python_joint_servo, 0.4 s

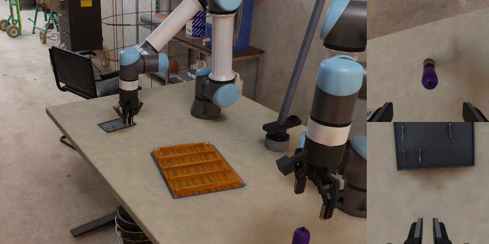R joints -9 5 128 134 95 -102, 500 -376 844, 0 -8 -100, -100 -4 0, 14. L joints -34 0 97 98 90 -49, 543 581 1056, 1 0 -100, -26 -97 0, 85. Camera 1157 989 1547, -51 -75 -43, -83 55 4
right.servo_j([-0.165, 0.082, 2.233, 2.335, 1.654, -1.774])
right.gripper.move(0.014)
left.servo_j([-0.589, 0.002, 1.701, 1.707, 1.570, -0.850])
left.gripper.move(0.085)

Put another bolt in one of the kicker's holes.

right.servo_j([-0.339, 0.125, 2.209, 2.337, 1.573, -1.973])
left.servo_j([-0.587, 0.005, 1.697, 1.701, 1.573, -0.848])
